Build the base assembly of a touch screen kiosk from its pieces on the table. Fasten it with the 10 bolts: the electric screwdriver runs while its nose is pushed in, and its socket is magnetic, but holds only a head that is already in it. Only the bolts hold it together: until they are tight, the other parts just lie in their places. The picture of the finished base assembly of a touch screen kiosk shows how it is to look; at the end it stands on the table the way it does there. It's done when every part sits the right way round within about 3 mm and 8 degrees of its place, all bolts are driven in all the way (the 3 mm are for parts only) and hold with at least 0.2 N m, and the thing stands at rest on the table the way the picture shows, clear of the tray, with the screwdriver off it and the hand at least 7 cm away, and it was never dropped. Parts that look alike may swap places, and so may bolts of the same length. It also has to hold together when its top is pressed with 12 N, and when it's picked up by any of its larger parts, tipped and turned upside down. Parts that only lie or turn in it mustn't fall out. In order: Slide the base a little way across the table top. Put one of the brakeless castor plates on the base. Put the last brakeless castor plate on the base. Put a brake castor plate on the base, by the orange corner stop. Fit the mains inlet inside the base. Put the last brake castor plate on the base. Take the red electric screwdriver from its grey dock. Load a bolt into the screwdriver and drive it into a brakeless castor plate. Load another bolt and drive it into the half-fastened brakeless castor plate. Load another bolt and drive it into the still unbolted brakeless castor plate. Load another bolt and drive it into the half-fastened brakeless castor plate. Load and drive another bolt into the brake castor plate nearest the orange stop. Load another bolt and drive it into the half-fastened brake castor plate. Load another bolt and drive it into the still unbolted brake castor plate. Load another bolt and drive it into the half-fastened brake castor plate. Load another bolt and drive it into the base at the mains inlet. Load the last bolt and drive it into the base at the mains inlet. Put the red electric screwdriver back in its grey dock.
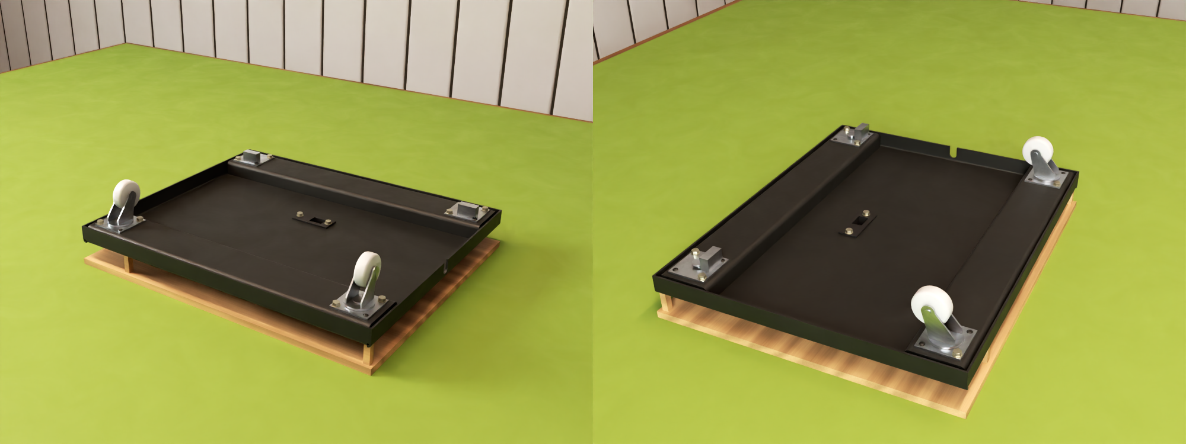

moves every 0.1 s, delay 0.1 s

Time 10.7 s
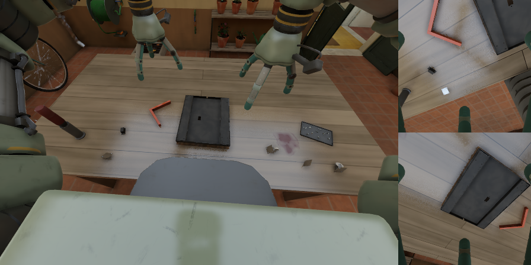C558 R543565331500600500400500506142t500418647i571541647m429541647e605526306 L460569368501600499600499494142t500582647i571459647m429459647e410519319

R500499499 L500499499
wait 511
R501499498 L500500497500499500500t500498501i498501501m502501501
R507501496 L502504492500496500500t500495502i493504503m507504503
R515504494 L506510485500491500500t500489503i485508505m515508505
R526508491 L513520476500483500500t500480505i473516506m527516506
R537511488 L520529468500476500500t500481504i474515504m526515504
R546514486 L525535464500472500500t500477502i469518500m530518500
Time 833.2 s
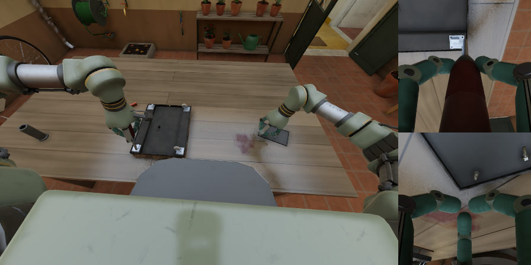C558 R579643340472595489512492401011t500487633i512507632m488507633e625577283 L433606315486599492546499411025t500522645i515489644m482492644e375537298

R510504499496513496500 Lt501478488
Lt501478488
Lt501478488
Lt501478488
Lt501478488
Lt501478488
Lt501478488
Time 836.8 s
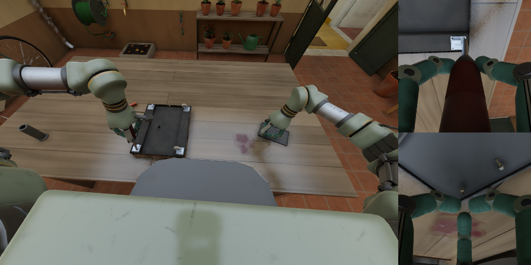C558 R583645340475596488495486401011t500487633i512507632m488507633e625577283 L432609316486599492546499411025t500522645i515489644m482492644e375539298

L500501499t501478488
Lt501478488
L500501498t501478488
Lt501478488
L501499499t501478488
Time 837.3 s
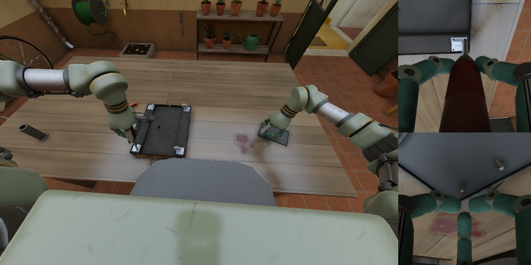C558 R583645340475596488495486401011t500487633i512507632m488507633e625577283 L432610317486599492546499411025t500522645i515489644m482492644e375539298

Lt501478488
Lt501478488
Lt501478488
L501498500t501478488
Lt501478488
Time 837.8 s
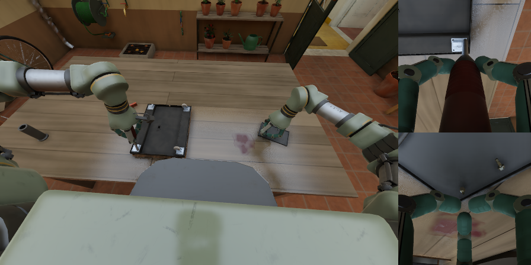C558 R583645340475596488495486401011t500487633i512507632m488507633e625577283 L433611317486599492546499411025t500522645i515489644m482492644e376540298

Lt501478488
L499498499501500498500t501478488
L495497497502500495500t501478488
L491497495504500493500t501478488
L488497493505500491500t501478488
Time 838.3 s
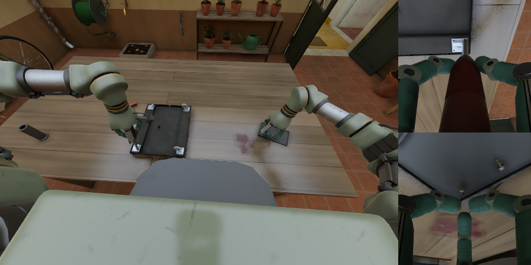C558 R583645340475596488495486401011t500487633i512507632m488507633e625577283 L432610316488599493546499411025t500522645i515489644m482492644e373540295

L488498492505500490500t501478488
L488498492505500490500t501478488
L491499494504500492500t501478488i475519480
Lt501478488
L498498498t501478488
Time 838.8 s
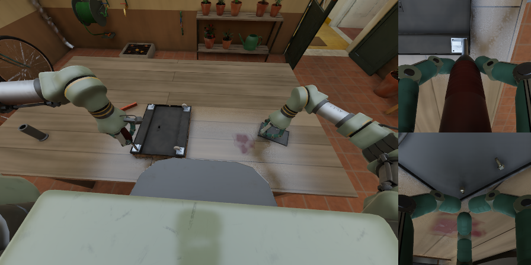C558 R583645340475596488495486401011t500487633i512507632m488507633e625577283 L428611314500600499546499411025t500522645i515489644m482492644e365543284

Lt501478488
Lt501478488
Lt501478488
Lt501478488
Lt501478488
Lt501478488
Lt502478488
Lt502478488
Lt502478488
Lt502478488
Lt502478488
Lt502478488
Lt502478488
Lt502478488
Lt502478488
Lt502478488
Lt502478488
Lt502478488
Lt502478488
Lt502478488
Lt502478488
Lt502478488
Lt502478488
Lt502478488
Lt502478488
Lt502478488
Lt502478488
Lt502478488
Lt502478488
Lt502478488
Lt502478488
Lt502478488
Lt502478488
Lt502478488
R500501499 L500499499t502478488
R499503499500501500500 L500500499t502478488
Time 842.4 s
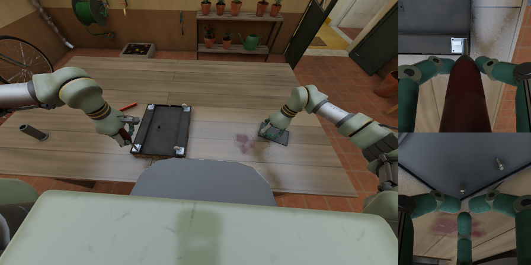C558 R583645340475596488495486401011t500487633i512507632m488507633e625577283 L428611314502600500546499411025t500522645i515489644m482492644e364543282

R499507499500502500500 L501503499t502478488
R498510500 L501506499t502478488
R498510500500502500500 L501507498t502478489
R498508501 L500507499t502478489i475520480
R498504502 L500506499t502478489
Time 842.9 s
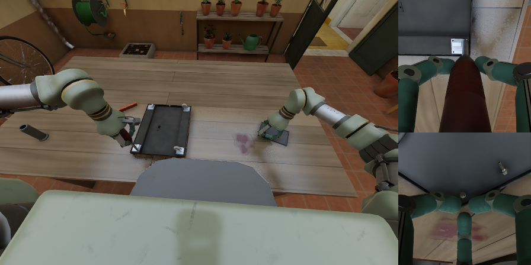C558 R582649341474596488493486401011t500487633i512507632m488507633e624580284 L428612314501600500546499411025t500522645i515488644m482492644e364544283

R498501503t500501500i499499500m501500500 Lt502478489
R498500503 Lt502478489
R498500502 L499505499499500500500t502478489
R499500501i500500501 Lt502478489
R499500501 L499505498t502478489
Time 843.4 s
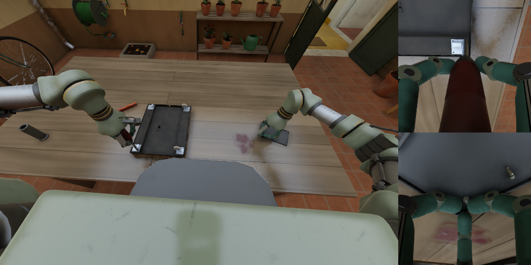C558 R582650342474596488493486401009t500487633i511506632m489507633e623580285 L428612315501600500546499411025t500522645i515488644m482492644e365544283

Lt502478489
Rt500503498i497498498m503498498 Lt502478489
Rt500504497i494496496m506496496 L499505498t502478489
Rt500505497i493496495m507496495 Lt502478489
Rt500502499i497498498m504498498 Lt502478489
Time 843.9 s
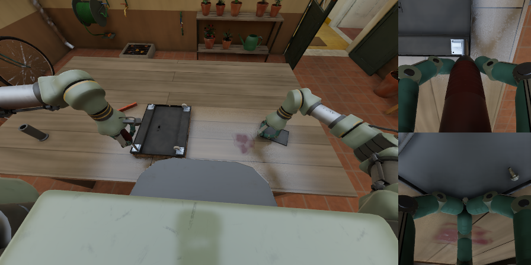C558 R582650342474596488493486401004t500490631i508505631m491505631e622580285 L428612315501600500546499411025t500522645i515488644m482492644e365544283

R501499500500500499500t500504498i496496497m503498498 Lt502478489
R503499500500500498500t500504498m504498498 L499505499t502478489
R504499501502500495500i496497497 L500505499t502478489
R503499502504500493500t500498502i502501503m498502503 Lt502478489
R502499502505500490500 Lt502478489
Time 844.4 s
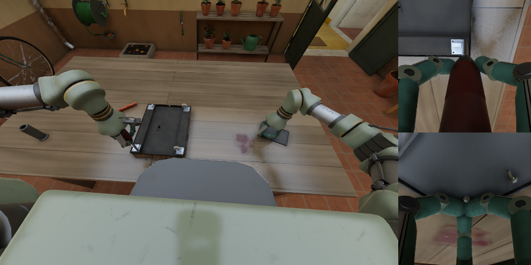C558 R583650343476596489493487401000t500492631i506504630m494503630e622580285 L428613315501600500546499411025t500522645i515489644m482492644e365544283

R499499499499500502500i502501502 L499498499500500500500t502478489
Lt502478489
Lt502478489
Lt502478489
R499499498i501501501 Lt502478489
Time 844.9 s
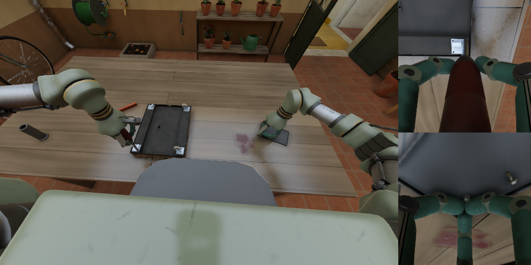C558 R583650343477597489492487401003t500490632i508505632m492505632e623580285 L428612315501600499546499411025t500522645i515489644m482492644e365544283

Rt500499501 Lt502478489
R499499499501500499500 L500503499t502478489
R499499500502500496500i501501501 L500507499t502478489
R500499500503500493500 L500509499t502478489
R501499501505500490500 L499508499t502478489
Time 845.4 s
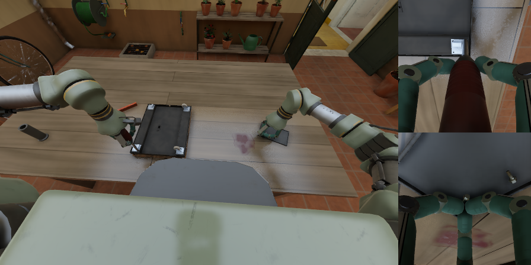C558 R583650343479597490492488401004t500490633i508505633m492505632e623579285 L428613315501600500546499411025t500522645i515489644m482492644e365544284

R501500501505500490500 Lt502478489
R501501501504500492500 Lt502478489
R500502501502500495500 Li476516482m527513482
Ri501499500 L499507498
hold
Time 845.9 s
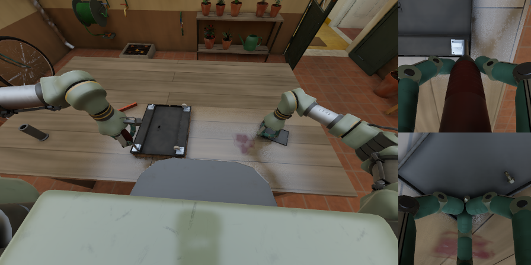C558 R583650344490599496491495401004t500490632i508506633m492505632e623579286 L428613315501600500546499411025t500522645i515489644m482492644e365545284

hold
hold
Rt500504501i497498501m504497500
L498507499
Rt500504500
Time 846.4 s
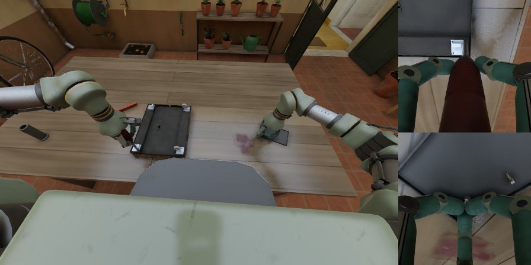C558 R584651344490599496491495401001t500492632i507505632m493504633e622579286 L428613315501600500546499411025t500522645i515488644m481493644e365545284

Rt500501499i499499499m502499498 L498508499
R499501498t500503498i496497497m505497496
R499500498t500505496i493495495m508495494
R500497498t500506496i492495494m509495493
R500494498m508495494
